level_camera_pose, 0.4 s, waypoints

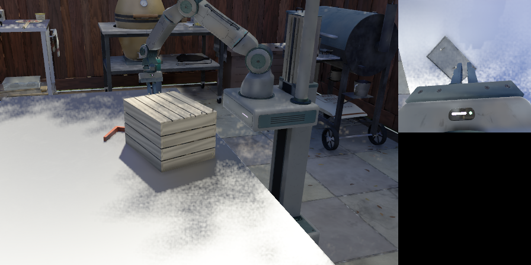R -222 582 1909, 8 97 -23, -94 0 -35, 11. Base. Camera 662, 1 37 93, 100 -2 0
R444646727508597477406500465011 B500500500

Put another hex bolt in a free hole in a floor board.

R444655743499600500405499469011
